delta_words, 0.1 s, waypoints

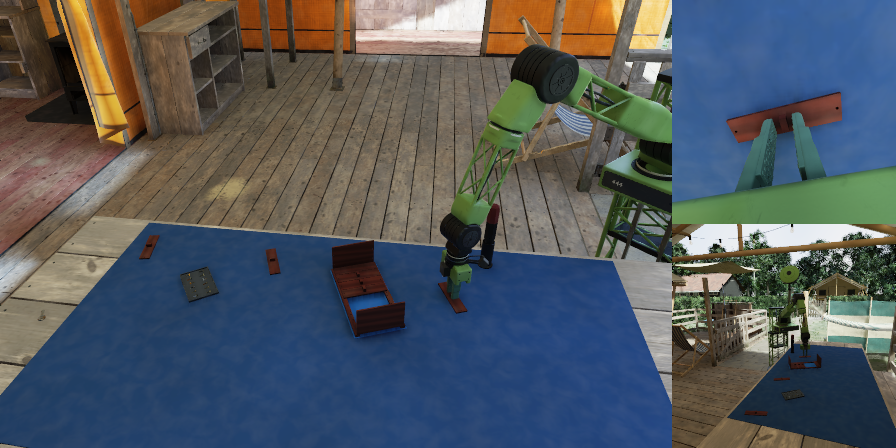R 326 1088 1209, 0 100 -1, 23 -1 -97, 22. Base. Camera 1097, -2 56 83, 100 3 0

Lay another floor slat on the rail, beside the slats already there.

R down 6 ccw 1 close 22 B500500500
